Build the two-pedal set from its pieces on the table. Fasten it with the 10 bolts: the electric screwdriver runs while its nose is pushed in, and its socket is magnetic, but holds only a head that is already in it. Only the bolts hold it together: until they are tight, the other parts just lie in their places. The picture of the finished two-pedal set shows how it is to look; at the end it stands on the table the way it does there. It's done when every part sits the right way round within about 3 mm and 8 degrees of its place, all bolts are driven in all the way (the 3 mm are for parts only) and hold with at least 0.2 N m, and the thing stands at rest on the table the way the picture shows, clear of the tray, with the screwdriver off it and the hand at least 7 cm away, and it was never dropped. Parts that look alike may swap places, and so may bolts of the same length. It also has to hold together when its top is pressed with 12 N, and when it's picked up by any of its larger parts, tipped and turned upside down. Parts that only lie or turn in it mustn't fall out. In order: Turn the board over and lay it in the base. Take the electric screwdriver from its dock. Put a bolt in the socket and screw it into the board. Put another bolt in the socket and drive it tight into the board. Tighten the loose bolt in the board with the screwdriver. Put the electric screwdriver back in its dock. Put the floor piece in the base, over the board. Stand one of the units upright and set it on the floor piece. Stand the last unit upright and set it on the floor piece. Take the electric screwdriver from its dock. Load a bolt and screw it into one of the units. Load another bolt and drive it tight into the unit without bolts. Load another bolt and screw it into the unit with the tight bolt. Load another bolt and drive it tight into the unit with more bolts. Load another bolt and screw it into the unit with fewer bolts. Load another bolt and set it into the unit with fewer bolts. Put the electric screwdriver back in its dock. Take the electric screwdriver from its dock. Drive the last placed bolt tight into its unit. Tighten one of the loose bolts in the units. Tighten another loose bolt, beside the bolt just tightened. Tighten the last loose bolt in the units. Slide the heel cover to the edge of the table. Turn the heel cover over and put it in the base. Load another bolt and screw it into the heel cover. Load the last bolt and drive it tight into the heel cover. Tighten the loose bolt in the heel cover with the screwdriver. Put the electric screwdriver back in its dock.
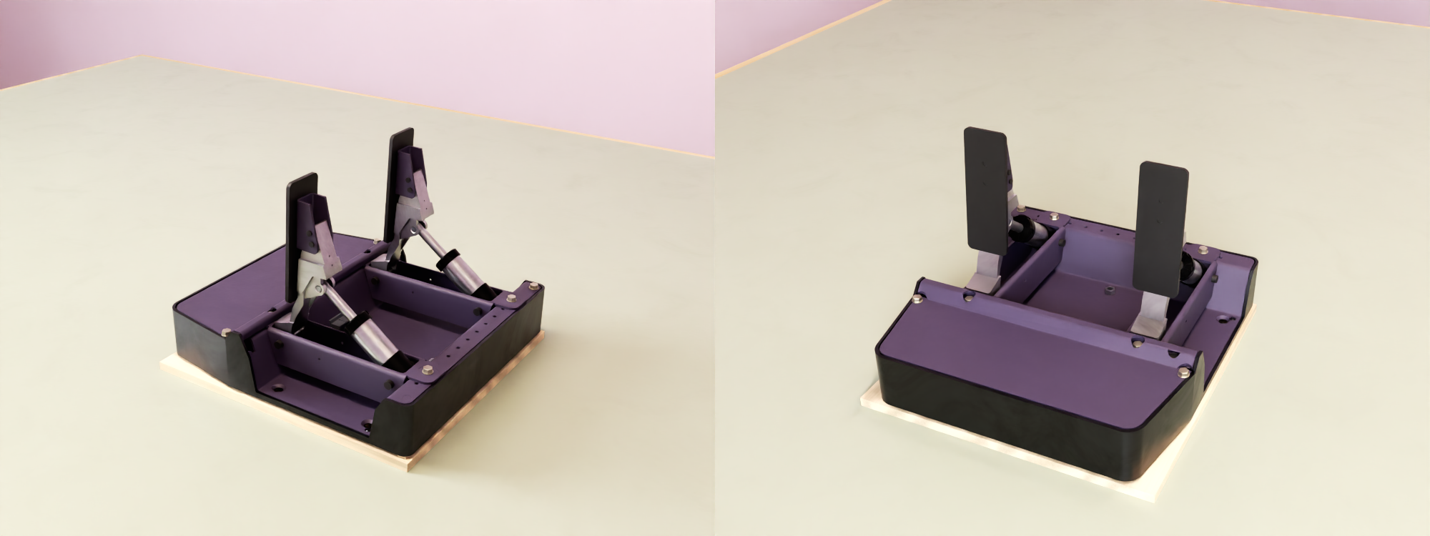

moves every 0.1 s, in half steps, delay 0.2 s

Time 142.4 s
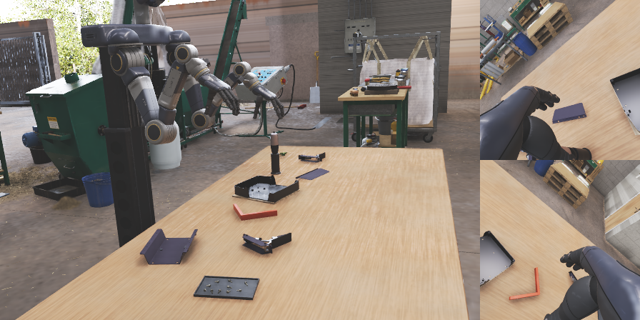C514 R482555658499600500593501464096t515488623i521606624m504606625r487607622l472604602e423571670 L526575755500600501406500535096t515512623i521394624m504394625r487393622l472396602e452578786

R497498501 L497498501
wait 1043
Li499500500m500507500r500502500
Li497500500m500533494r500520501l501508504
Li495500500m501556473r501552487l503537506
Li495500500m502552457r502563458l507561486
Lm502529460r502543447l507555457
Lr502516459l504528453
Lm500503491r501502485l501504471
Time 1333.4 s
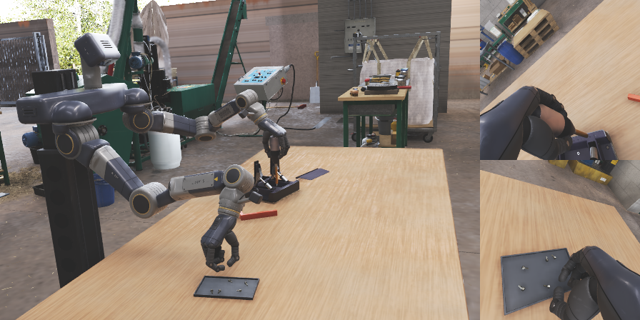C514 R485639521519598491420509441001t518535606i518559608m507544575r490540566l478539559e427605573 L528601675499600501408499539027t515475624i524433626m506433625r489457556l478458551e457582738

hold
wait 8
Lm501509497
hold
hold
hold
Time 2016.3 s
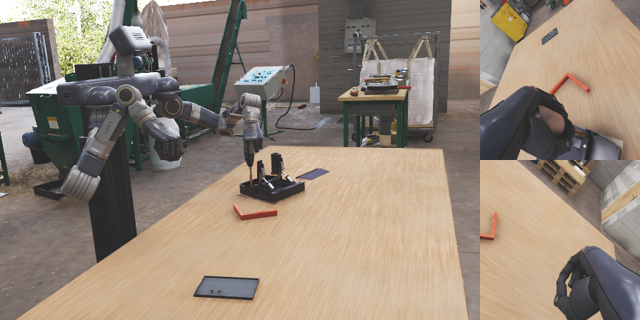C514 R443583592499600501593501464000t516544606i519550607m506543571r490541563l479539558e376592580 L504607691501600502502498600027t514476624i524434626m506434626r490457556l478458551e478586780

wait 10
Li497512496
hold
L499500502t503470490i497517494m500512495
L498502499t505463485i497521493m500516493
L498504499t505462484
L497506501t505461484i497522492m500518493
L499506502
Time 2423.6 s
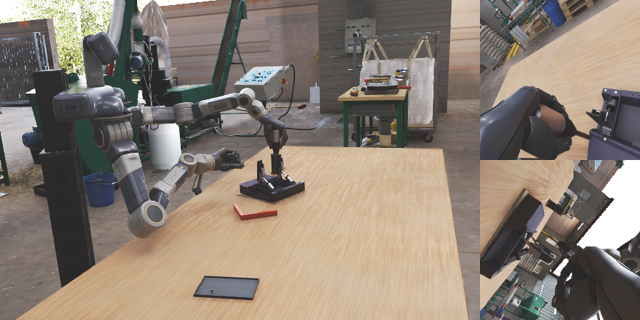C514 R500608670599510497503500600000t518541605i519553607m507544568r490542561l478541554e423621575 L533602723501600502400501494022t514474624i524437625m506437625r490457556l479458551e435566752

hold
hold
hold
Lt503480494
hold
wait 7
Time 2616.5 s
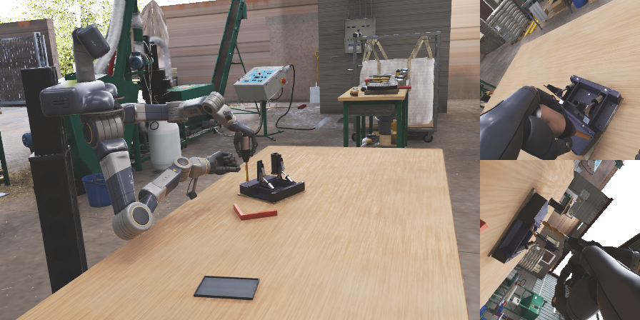C514 R496607658599510497503500600000t518541606i519553608m507543568r490541560l479541555e415618564 L500602692500600501405500468027t514476625i523434626m507434625r490457556l479458551e428563745

hold
hold
hold
hold
Lt503478494
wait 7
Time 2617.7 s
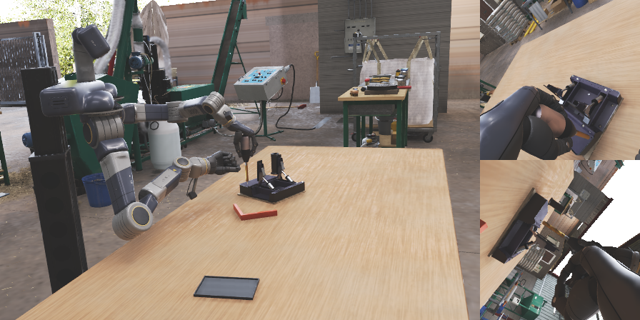C514 R496607658599510497503500600000t518541606i519553608m507543568r490541560l479541555e415618564 L500602692500600501405500468027t514476625i523434626m507434625r490457556l479458551e428563745

hold
hold
hold
hold
hold
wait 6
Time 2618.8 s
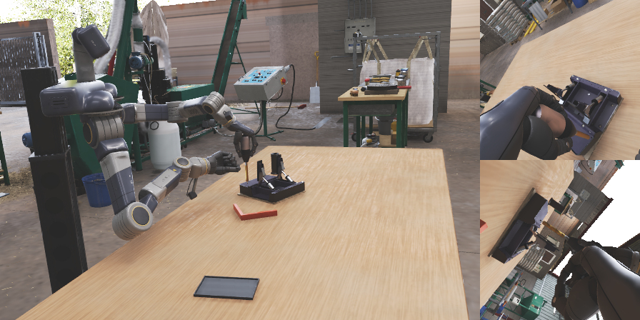C514 R496607658599510497503500600000t518541606i519553608m507543568r490541560l479541555e415618564 L500602692500600501405500468027t514476625i523434626m507434625r490457556l479458551e428563745

hold
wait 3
L498500499
L498504499
L501508498e500500500
L500508500
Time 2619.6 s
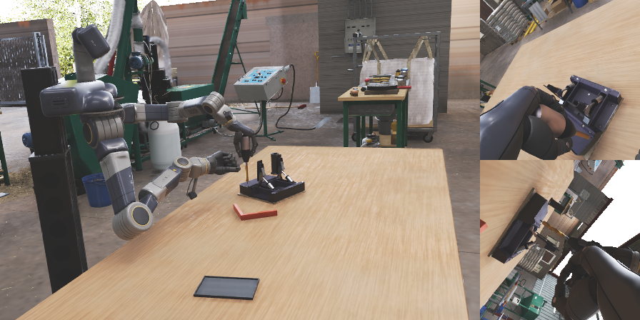C514 R496607658599510497503500600000t518541606i519553608m507543568r490541560l479541555e415618564 L501602691500600501405500468027t514476625i523434626m507434625r490457556l479458551e428563745

L498506499
L497504501m499509497
L498502499
L498502499
L496500499m500508497
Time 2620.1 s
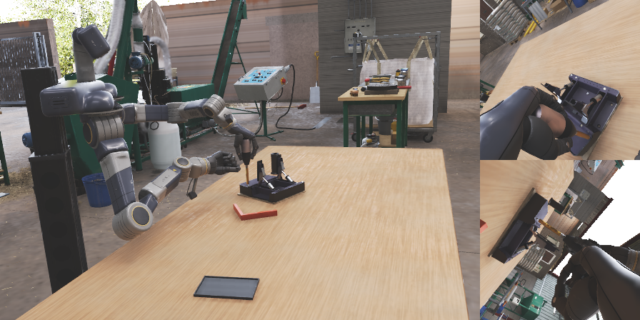C514 R496607658599510497503500600000t518541606i519553608m507543568r490541560l479541555e415618564 L501604691500600501405500468027t514476625i523434626m507434625r490457556l479458551e428564745

L496500499
hold
hold
hold
hold
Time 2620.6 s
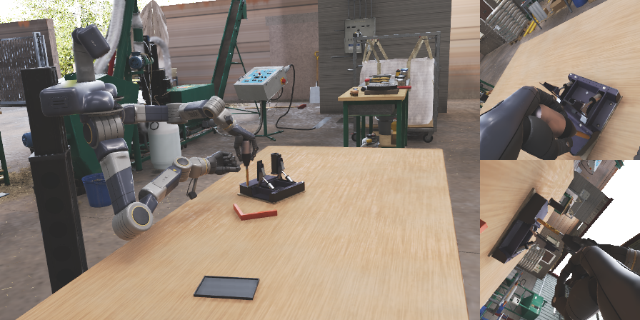C514 R496607658599510497503500600000t518541606i519553608m507543568r490541560l479541555e415618564 L501606691500600501405500468027t514476625i523434626m506435625r490457556l479458551e428564745

hold
hold
hold
hold
hold
Lt502478494
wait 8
L498498499
L498502499
hold
L498500499
L499500502
hold
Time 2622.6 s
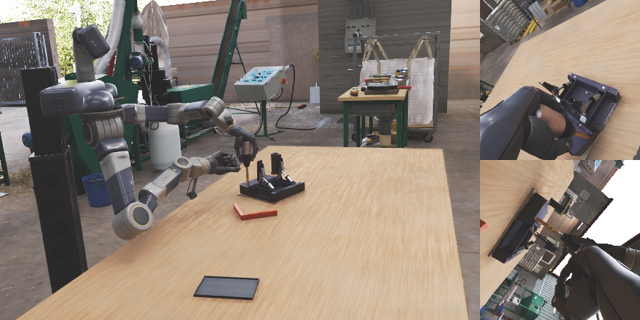C514 R496607658599510497503500600000t518541606i519553608m507543568r490541560l479541555e415618564 L501606691500600501405500468027t514476625i523434626m506435625r490457556l479458551e428565745

hold
L499500502
hold
L496500499
Lt502478494
hold
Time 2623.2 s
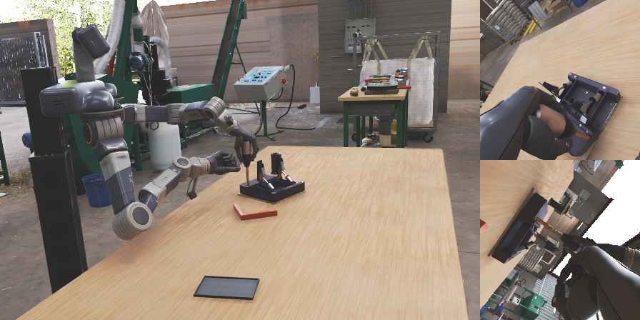C514 R496607658599510497503500600000t518541606i519553608m507543568r490541560l479541555e415618564 L501606691500600501405500468027t514476625i523434626m506435625r490457556l479458551e427565745

hold
hold
hold
hold
hold
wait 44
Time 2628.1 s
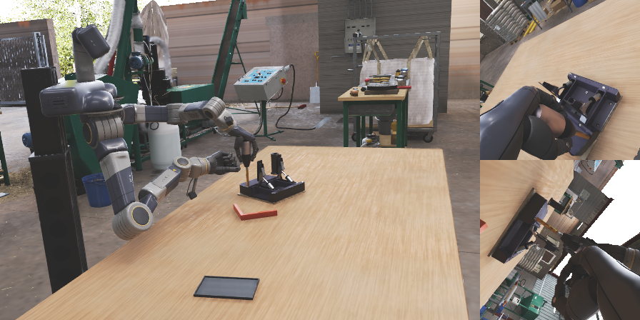C514 R496607658599510497503500600000t518541606i519553608m507543568r490541560l479541555e416618564 L501606691500600501405500468027t514476625i523434626m506435625r490457556l479458551e428565745

hold
hold
hold
hold
hold
hold
hold
hold
hold
hold
hold
hold
hold
hold
Lm500509496
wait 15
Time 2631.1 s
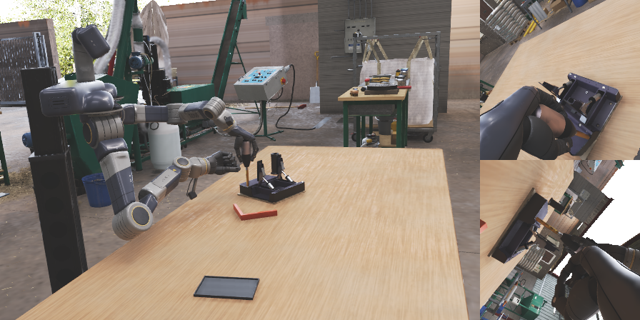C514 R496607658599510497503500600000t518541606i519553608m507543568r490541560l479541555e416618564 L501606691500600501405500468027t514476625i523434626m507435625r490457556l479458551e428565745

hold
hold
hold
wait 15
Lt503469489i498515495m499513495
L496502499t504462485i498519493m499516493
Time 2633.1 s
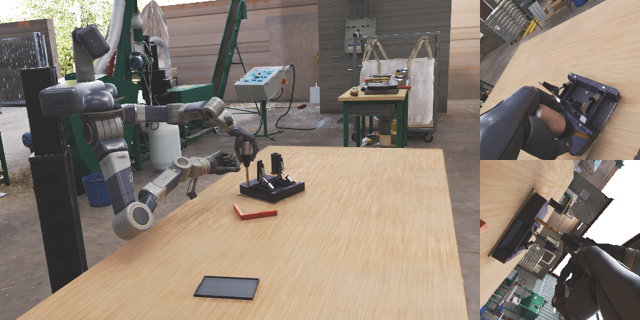C514 R496607658599510497503500600000t518541606i519553608m507543568r490541560l479541555e416618564 L501606691500600501405500468027t514476625i523434626m507435625r490457556l479458551e428565745

L496504499t505461484i498520493m499518493
L497506501i497520493m499518492
L497508501
L498508499
L498510499
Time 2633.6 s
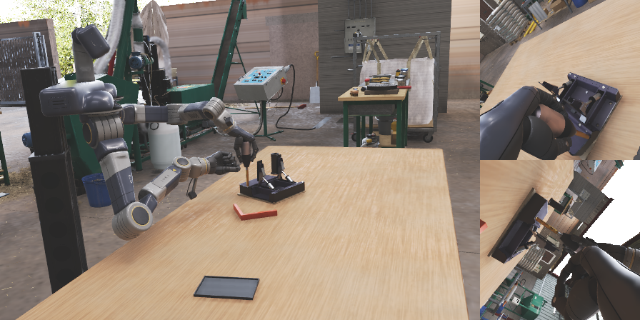C514 R496607658599510497503500600000t518541606i519553608m507543568r490541560l479541555e416618564 L501607691500600501405500468026t513475624i524435625m507435625r490457556l479458551e427565745

hold
L497510501
L497510501
L497512501
hold
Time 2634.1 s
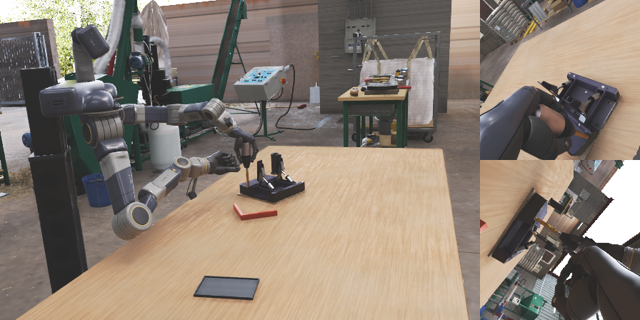C514 R496607658599510497503500600000t518541606i519553608m507543568r490541560l479541555e416618564 L501608691500600501405500468026t513475624i524435625m506435625r490457556l479458551e427566745

L497512501500500500500t506461484
L498514499
hold
hold
hold
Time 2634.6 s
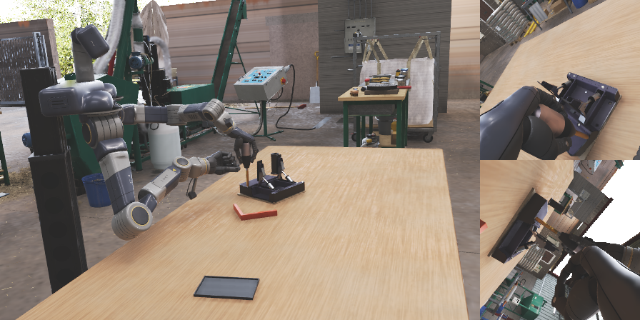C514 R496607658599510497503500600000t518541606i519553608m507543568r490541560l479541555e416618564 L501608691501600501405501468026t513475624i524435625m506435625r490457556l479458551e427566745

hold
Lt507461484
hold
L497512501
hold
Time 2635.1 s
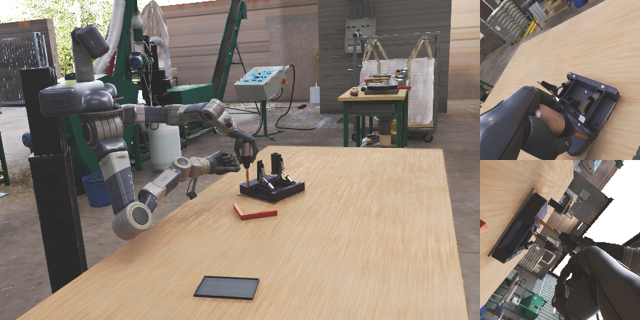C514 R496607658599510497503500600000t518541606i519553608m507543568r490541560l479541555e416618564 L501608691500600501405501468026t514475624i524435625m506435625r490457556l479458551e427566745

hold
Li497521493
hold
hold
hold
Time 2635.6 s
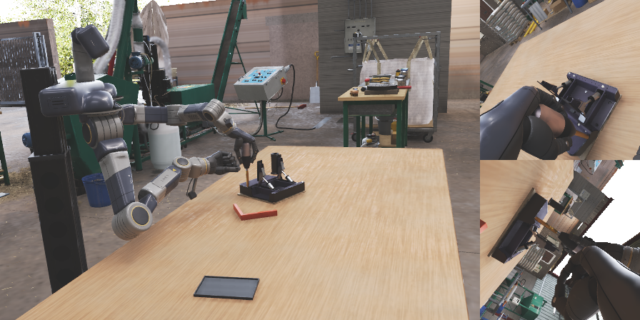C514 R496607658599510497503500600000t518541606i519553608m507543568r490541560l479541555e416618564 L501608691500600501405501468026t514475624i524435626m506435625r490457556l479458551e427566745

hold
hold
hold
Li497521492
hold
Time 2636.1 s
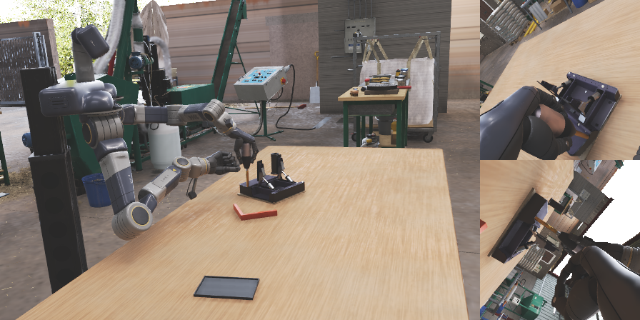C514 R496607658599510497503500600000t518541606i519553608m507543568r490541560l479541555e416618564 L501608691500600501405501468026t514476624i524435626m506435625r490457556l479458551e427567745

hold
Lt504461484m499517493
Lt495460484m500513495
Lt492461483m500511495
Lm500513494
